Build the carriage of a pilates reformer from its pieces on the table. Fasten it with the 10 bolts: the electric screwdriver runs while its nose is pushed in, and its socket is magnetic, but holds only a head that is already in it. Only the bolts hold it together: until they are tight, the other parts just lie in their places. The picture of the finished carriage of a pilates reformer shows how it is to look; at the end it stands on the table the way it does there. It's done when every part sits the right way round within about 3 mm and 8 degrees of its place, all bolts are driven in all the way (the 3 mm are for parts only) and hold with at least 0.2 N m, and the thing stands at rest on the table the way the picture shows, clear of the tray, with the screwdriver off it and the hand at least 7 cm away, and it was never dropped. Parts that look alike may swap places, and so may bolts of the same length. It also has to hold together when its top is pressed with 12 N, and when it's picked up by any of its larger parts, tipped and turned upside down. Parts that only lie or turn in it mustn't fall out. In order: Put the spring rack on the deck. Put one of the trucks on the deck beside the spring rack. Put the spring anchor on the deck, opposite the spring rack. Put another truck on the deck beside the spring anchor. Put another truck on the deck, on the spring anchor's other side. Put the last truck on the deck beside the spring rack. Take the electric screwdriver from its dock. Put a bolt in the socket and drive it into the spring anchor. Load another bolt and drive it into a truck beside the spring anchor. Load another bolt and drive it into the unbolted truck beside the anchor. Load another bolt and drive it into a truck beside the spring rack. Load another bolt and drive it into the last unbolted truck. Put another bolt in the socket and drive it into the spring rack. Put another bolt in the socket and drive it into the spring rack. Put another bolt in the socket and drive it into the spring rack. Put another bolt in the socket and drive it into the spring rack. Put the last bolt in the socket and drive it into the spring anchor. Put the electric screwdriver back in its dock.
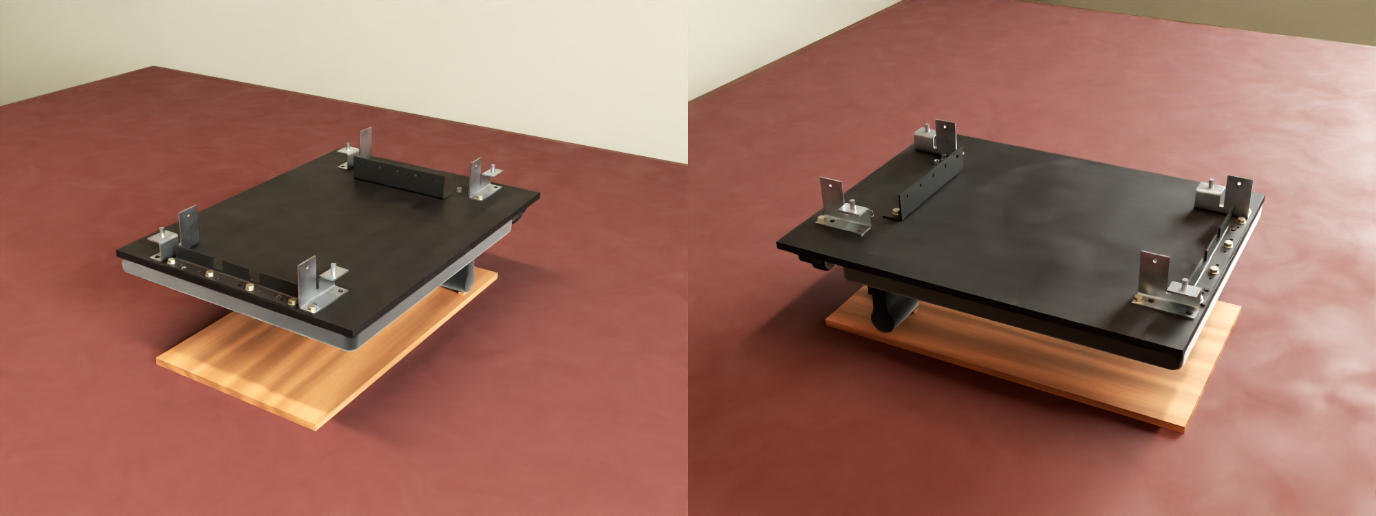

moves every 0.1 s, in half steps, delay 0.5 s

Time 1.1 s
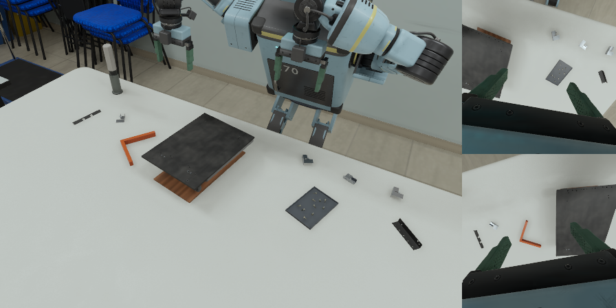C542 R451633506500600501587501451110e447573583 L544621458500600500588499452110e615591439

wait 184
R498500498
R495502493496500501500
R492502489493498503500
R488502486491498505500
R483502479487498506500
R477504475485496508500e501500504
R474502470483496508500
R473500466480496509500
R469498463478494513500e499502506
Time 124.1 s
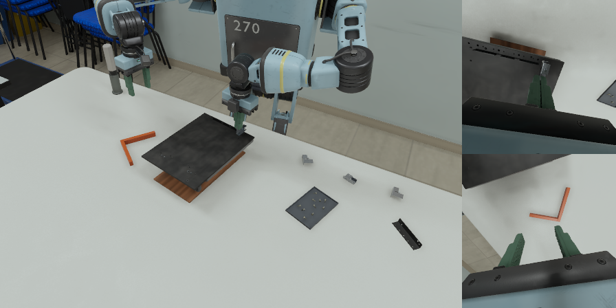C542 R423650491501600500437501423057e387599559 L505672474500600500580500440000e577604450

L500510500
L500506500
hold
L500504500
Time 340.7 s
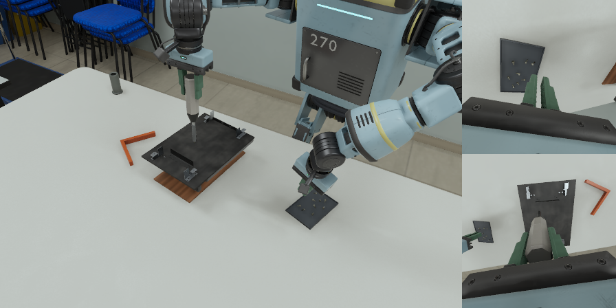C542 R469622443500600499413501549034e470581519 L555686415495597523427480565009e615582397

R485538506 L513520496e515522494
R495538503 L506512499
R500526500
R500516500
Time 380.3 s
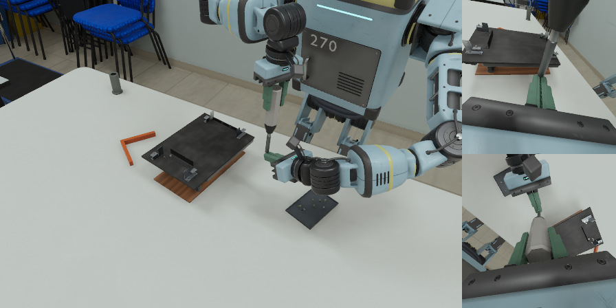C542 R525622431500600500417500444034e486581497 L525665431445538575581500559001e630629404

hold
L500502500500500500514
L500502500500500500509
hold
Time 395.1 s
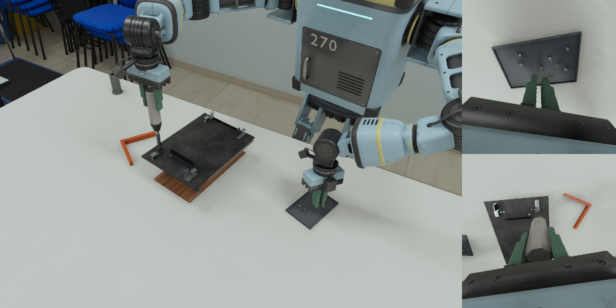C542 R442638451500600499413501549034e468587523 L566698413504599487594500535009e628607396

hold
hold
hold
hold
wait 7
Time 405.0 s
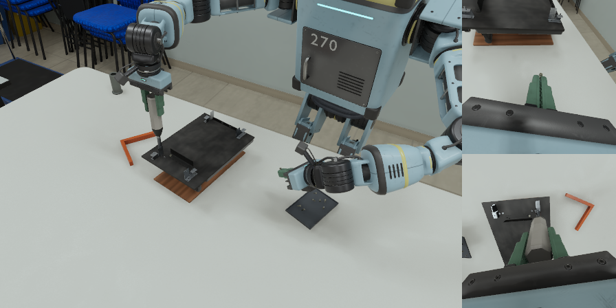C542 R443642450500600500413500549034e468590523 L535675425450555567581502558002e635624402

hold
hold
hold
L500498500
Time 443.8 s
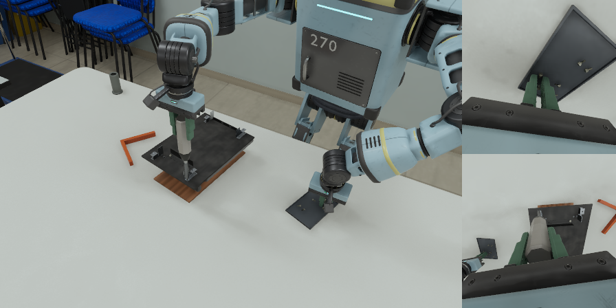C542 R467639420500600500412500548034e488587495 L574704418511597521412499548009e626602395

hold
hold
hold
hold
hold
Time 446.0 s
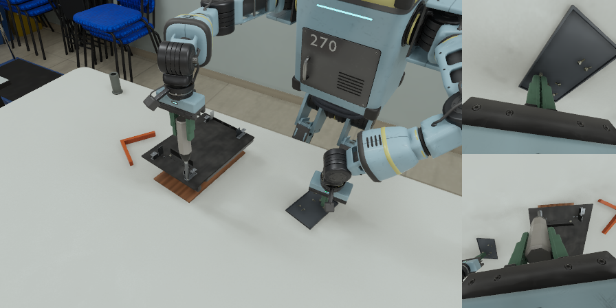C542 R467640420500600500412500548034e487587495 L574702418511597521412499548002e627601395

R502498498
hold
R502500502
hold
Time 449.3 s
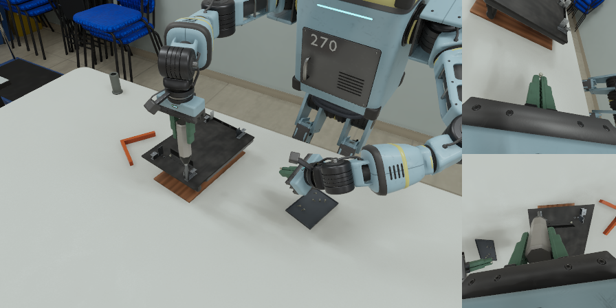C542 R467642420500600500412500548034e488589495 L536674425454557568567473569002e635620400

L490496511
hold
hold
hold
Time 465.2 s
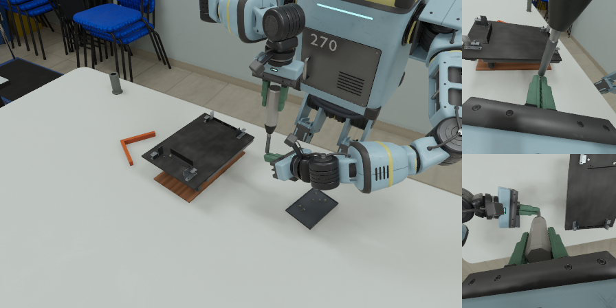C542 R525623431501600500413501548034e486579497 L526666431447545572581500559002e629625403

hold
hold
hold
hold
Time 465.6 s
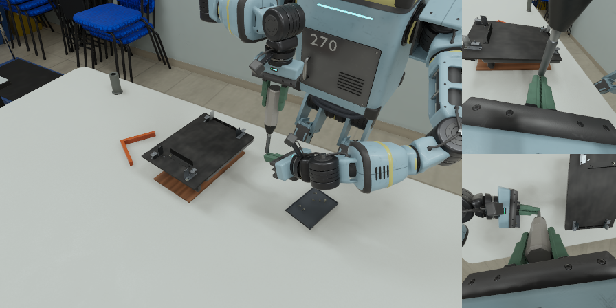C542 R525622431501600500413501549034e486579497 L526666431447545572581500559002e629625403

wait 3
R500500500500494500500
R500500500500484500500
R502500500500472500500
R502500500500460500500
R500500500500446500500
R500500500500430500500
R500500500500422500500
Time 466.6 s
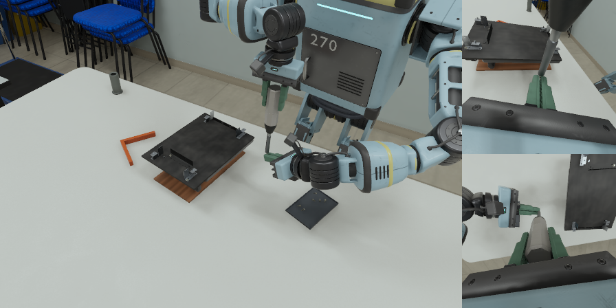C542 R525622431500600500411500545034e486579497 L526666431447545572581500559002e629625403

R502500500500422500500
R502498500500430500500
R500498500500442500500
R500498500500456500500
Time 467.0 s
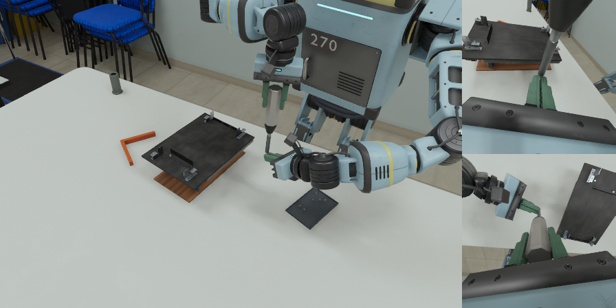C542 R525622431500600500401500512034e486580497 L526666431447545572581500559002e629625403

R500498500500468500500
R500498500500480500500
hold
hold
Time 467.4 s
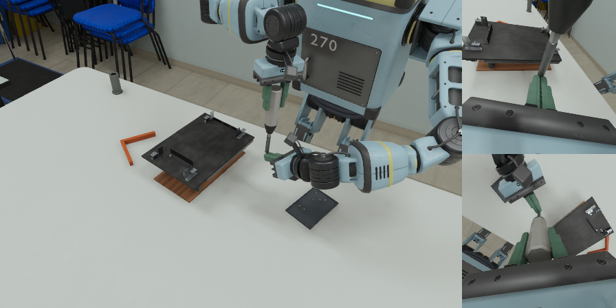C542 R525623431500600500409500458034e486580496 L526666431447545572581500559002e629625403

hold
hold
hold
hold
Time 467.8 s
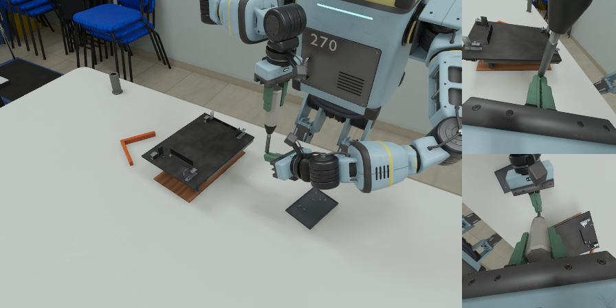C542 R525623431500600501420501440034e486581496 L526666431447545572581500559001e629625403

L500502500500500500514
L500500500500500500509
hold
hold
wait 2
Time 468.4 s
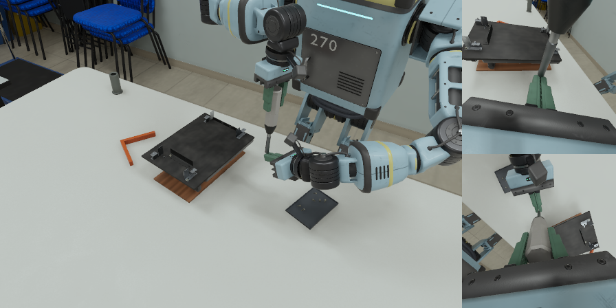C542 R525623431500600501420501440034e486581496 L526666431447545572581500559001e629625403

L502502500
R502496500
R502496500500504500500
R500496500500514500500 L502504498
R500498500500526500500 L505510497
R500498502500548500500 L507510491
R500496502500572500500 L510506485
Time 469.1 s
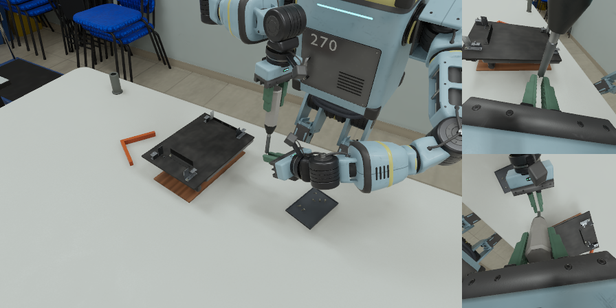C542 R525623431500600501420501440034e486581496 L526666431447545572581500559010e629625403

R498496502500588500500 L515504480
R498498500500592500500 L517502478
R500498500500582500500 L513498482
R500498500500566500500 L508496487
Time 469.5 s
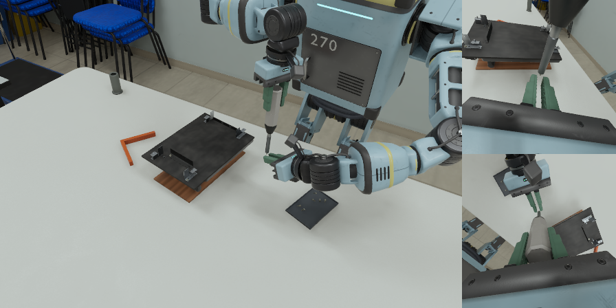C542 R525623431500600501414501449034e487580496 L526667430447545572581500559010e630626403

R500498500500548502500
R500498500500534502500
R500496500500518500500
hold
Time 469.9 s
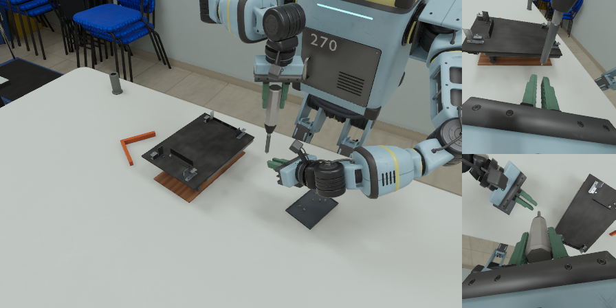C542 R525623432501600500400501508034e486580497 L529668426447545572581500559010e632626403

hold
hold
hold
hold
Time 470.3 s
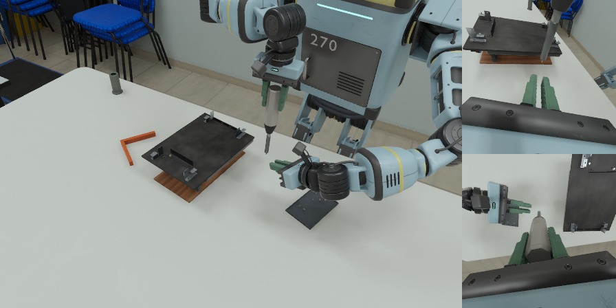C542 R525623431500600500411500546034e486580497 L530668425447545572581500559010e632625403

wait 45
R500498502 L502500500498500500503
R496498512 L504504499489504505503
R491498523 L507508497478510509496
R480498544 L511516494466518513500
R471498564 L516520490453524518500
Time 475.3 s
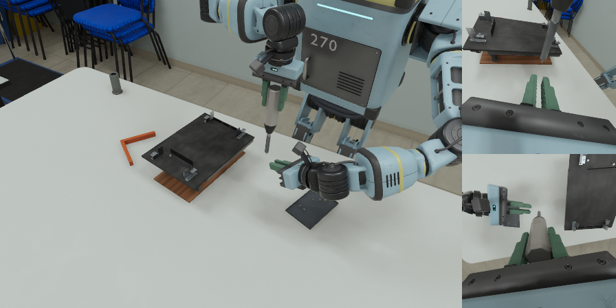C542 R525622431500600500412500548034e486580497 L530668425447545572581500559010e632625403

R462498579 L522526487438536523500
R457498587 L527532484426548526500
R455496590500502500500 L527532484426552522500
R457496589 L529530484433552517500e504470486
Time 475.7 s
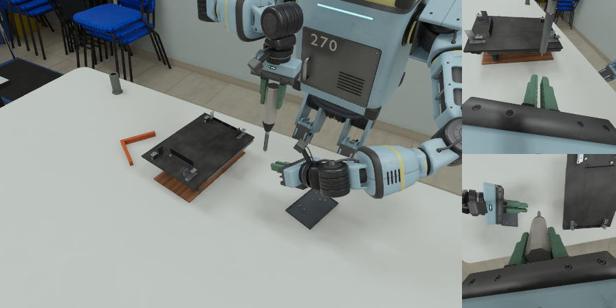C542 R523623435500600500412500548034e484580499 L531669424449550569584511554007e633625402

R463502577 L529528484434558513500
R471510562e475504565 L529530482432566508500
R479520546 L531532480433574501500
R488532531 L531532480436576495500
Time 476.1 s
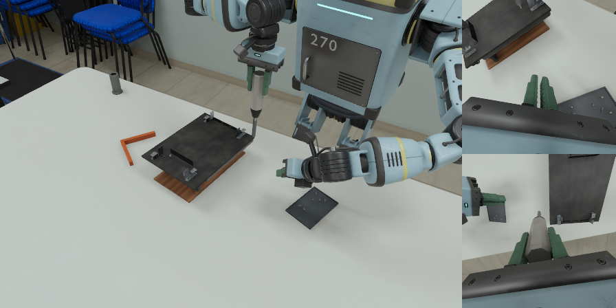C542 R515623453500600499412500548034e473581513 L536675421456573553589544513007e635621400

R494540515 L527528482445568492500
R497542504 L524526485455560490500
R500538498 L526532486465546489500
R500532498 L526540486475536490500
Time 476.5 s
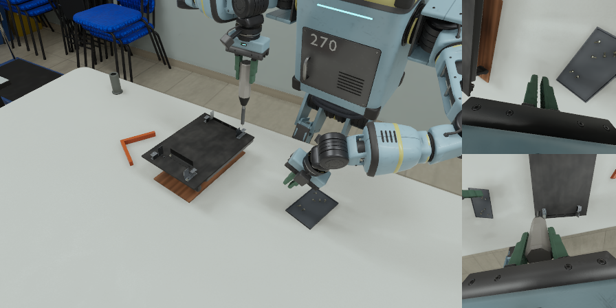C542 R507624468500600499413500549034e465583530 L542681417469591529575542450007e635615398

R500520498 L522538489487520494500
R500512500 L517534492494506497500
L515528496
L510520497500500500500
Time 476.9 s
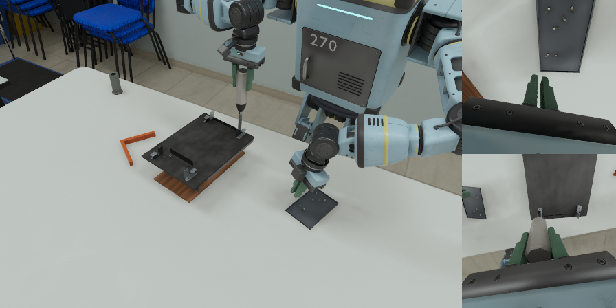C542 R506634471500600500413500549034e464587535 L548688414483598503540510409007e630611397

L506510499
hold
hold
hold
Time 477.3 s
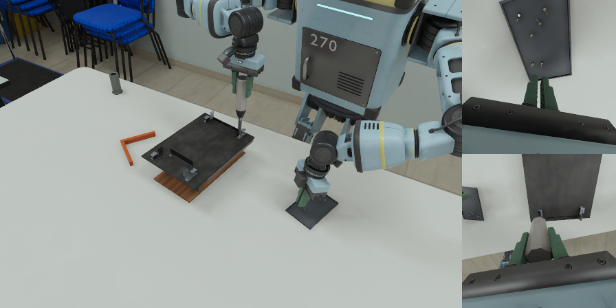C542 R506638471500600500413500549034e464590535 L552696412486599496528500404007e629612398

hold
hold
hold
hold
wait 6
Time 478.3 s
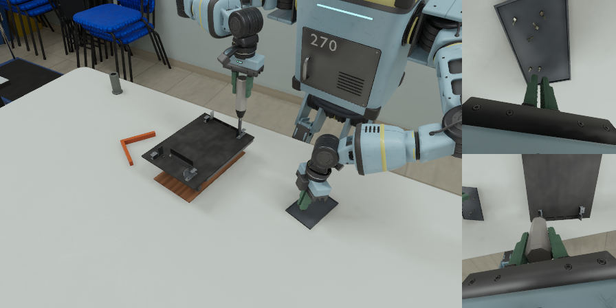C542 R506638471500600500413500549034e464590535 L553698412486599496528500404007e630613398

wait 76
R500500500 L500504500500496500500
R498504502 L500508500500490500500
R496506501 L500514502500486500500
L500518500500482500500
R498500500 L500518500500484500500
L500514500500490500500
L500514500500494500500
L500512500
L500508502
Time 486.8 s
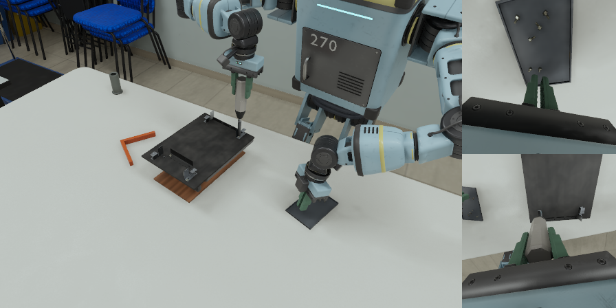C542 R506639471500600500413500549034e464591535 L553699412486599495534500406007e630615398

L500506502
hold
L502504500500500500493
hold
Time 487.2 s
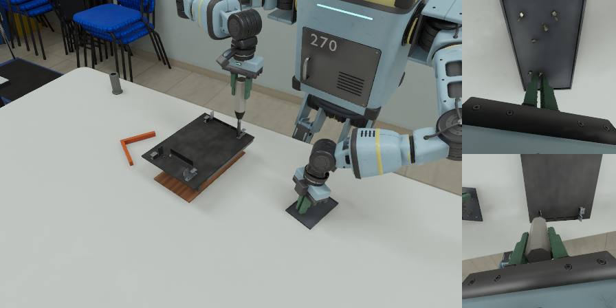C542 R505640471500600500413500549034e464591536 L553703411487599494542500409007e629617399

hold
hold
hold
hold
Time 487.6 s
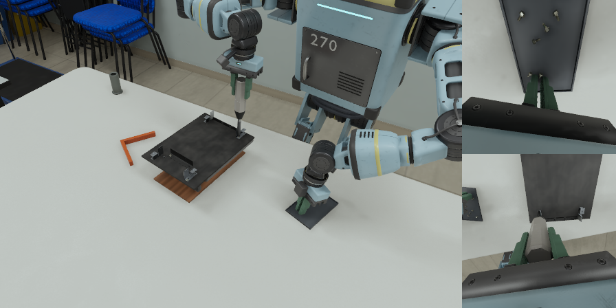C542 R506640471500600500413500549034e464591536 L553704412487599494543500410007e629618400

hold
hold
hold
hold
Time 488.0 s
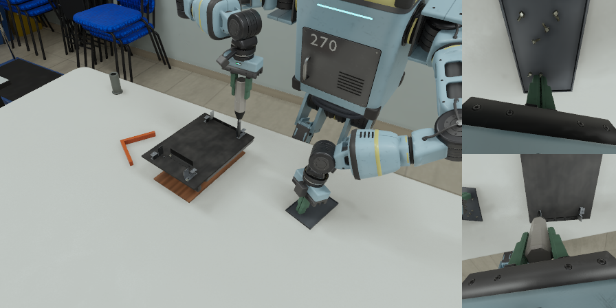C542 R505640471500600500413500549034e464591536 L553704412487599494543500410001e629618400

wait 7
L500502500
R500498500 L500500500
R500500500 L500494500
L500480500
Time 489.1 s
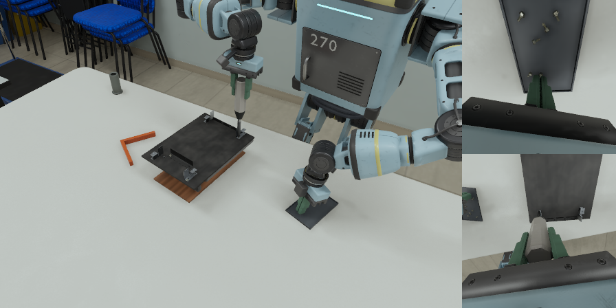C542 R505640471500600500413500549034e464591536 L553704412487599494543500410002e629618400

L500466500
L500458500
R500500500 L500460500e501472490
L500470500
L502484500
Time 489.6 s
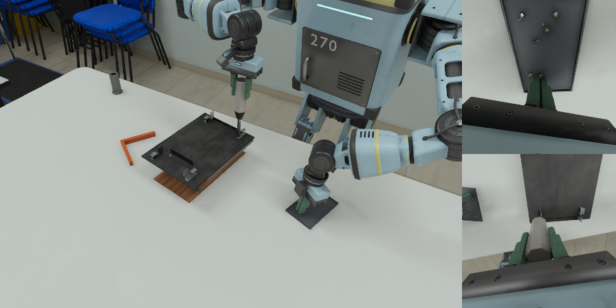C542 R505640471500600500413500549034e464591536 L553703412487599494543500409002e629617399

L502494500
L500498500
hold
R500500500
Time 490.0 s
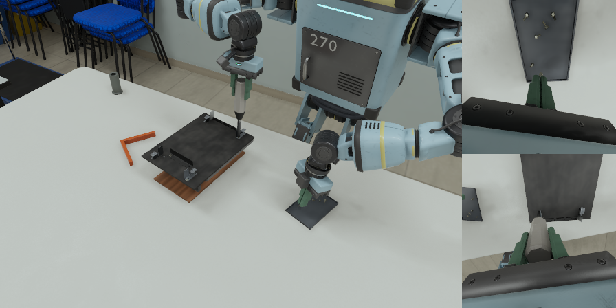C542 R505640471500600500413500549034e464591536 L553694412487599493543500410002e630613398

hold
hold
hold
L500500500
hold
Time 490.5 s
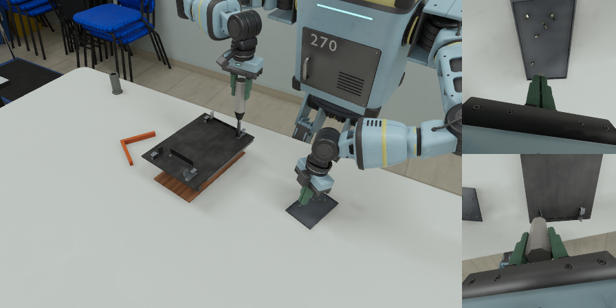C542 R505640471500600500413500549034e464591536 L553693412487599494543500410002e630611397

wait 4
L500500500502498500500
L495496503508490503500
R500500500 L489492506515480506500
R500502500 L480486511529464512500
R500504500 L473480516542450516500
R502506500 L469474520553438514500
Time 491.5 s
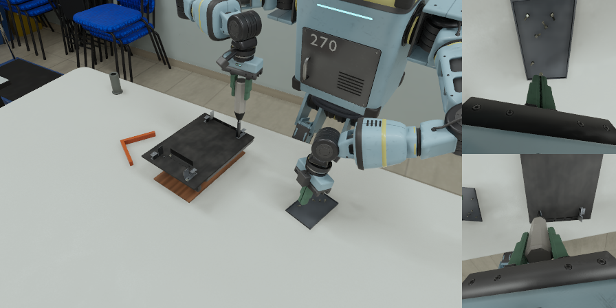C542 R505641471500600500413500549034e464591536 L553693412487599494543500410002e630611397

R502508500 L464472523561434511500
R500510500 L460470523566434505500
R500512500 L461468521569436500500
R500512500 L465468519567444496500
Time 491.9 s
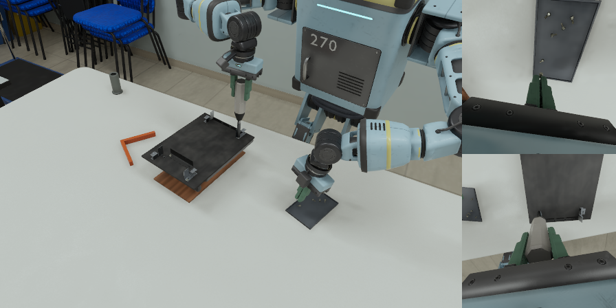C542 R505641471500600500413500549034e464592536 L550691413481598507560517422002e632612397

R500512500 L469470518564452493500
L469468520568456488500
L465466521575458483500
L462462523576462479500
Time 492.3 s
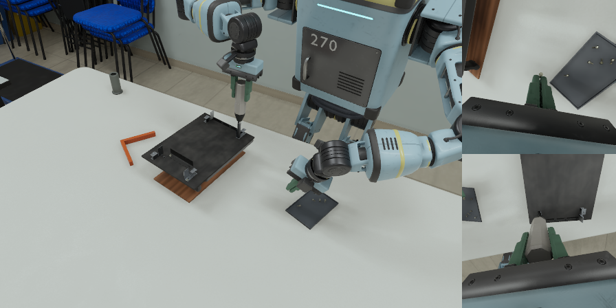C542 R506642471500600500413500549034e464592536 L542684418464586537585546475002e636618399

L464462525566470479500
L468468528549480485500
L471476530532488490500
L478484525515496496500
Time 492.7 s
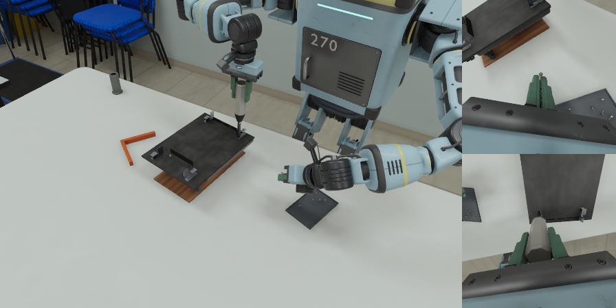C542 R506642471500600500413500549034e464592535 L535678422452563561588536531002e636624402

L486490516504500499500
L493496509500500500500
hold
hold
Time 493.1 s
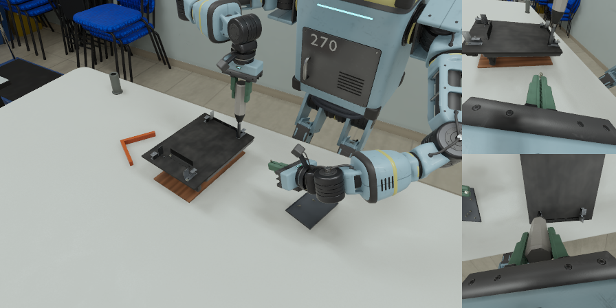C542 R506643471500600500413500549034e464592535 L528671428446540574581503558002e631630405

hold
hold
hold
hold
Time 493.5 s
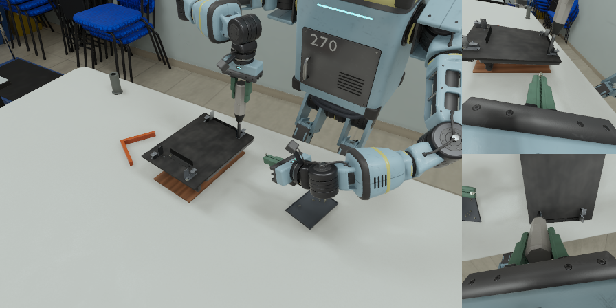C542 R506643471500600500413500549034e464592536 L525669432445538575581500559002e629631406

hold
hold
hold
hold
